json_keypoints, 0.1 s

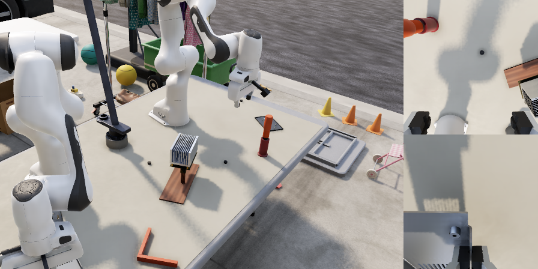R 468 -681 113, 11 -6 -99, -40 -92 1, 2. L 499 253 308, 0 0 -100, 0 -100 0, 80. Camera 1164 -1007 1012, -48 70 -53, 80 59 6
{"right": {"points": [455.0, -673.8, 232.4, 471.9, -670.7, 113.2, 463.3, -690.5, 113.4]}, "left": {"points": [498.9, 253.7, 427.9, 499.1, 203.4, 308.0, 498.7, 303.4, 307.8]}}

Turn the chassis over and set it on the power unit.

{"right": {"points": [447.4, -649.5, 256.8, 476.1, -649.2, 139.9, 470.1, -668.2, 140.1]}, "left": {"points": [498.7, 253.7, 428.0, 499.0, 203.4, 308.1, 498.7, 303.4, 307.9]}}
